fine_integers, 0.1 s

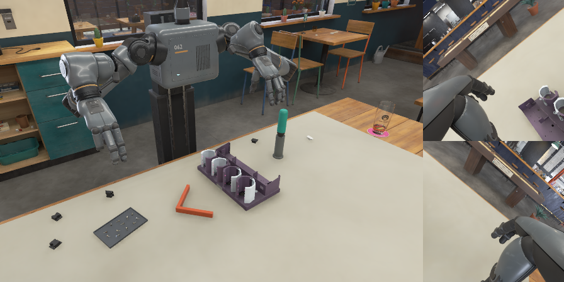R 515 -475 331, 0 0 -100, 100 1 0, 92, tips 17 -8 123, 28 100 125, 6 102 125, -13 40 67. L 485 77 341, 0 0 -100, -100 0 0, 96, tips 17 13 122, 29 -106 123, 6 -107 125, -18 -107 121. Base. Camera 1192 -603 731, -72 47 -51, 55 84 -1
51522,-47509,33131,-22073,-22349,22,9240,1702,-794,12335,2847,10019,12483,560,10172,12455,-1308,4005,6697,48527,7744,34097,22206,-22195,-29,9600,1686,1264,12196,2906,-10599,12349,560,-10691,12459,-1799,-10703,12099,0,0,0

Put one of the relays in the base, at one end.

49530,-49219,31901,-21680,-22737,20,7372,1701,262,12378,2750,8890,12466,560,8967,12455,-1323,4003,6686,48490,7719,34114,22208,-22199,-27,9600,1686,1264,12196,2906,-10599,12348,560,-10691,12459,-1799,-10703,12099,0,0,-3
